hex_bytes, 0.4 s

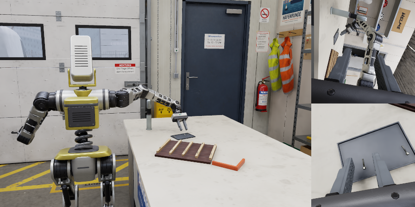R 202 492 1733, 26 71 -66, -93 0 -37, 32. L -565 330 1776, 98 0 20, 0 -100 0, 40. Base. Camera 1301, 0 17 98, 100 0 0

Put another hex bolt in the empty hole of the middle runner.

7AD7E58598147FF7ECDCF800800800800800800A2D800800800
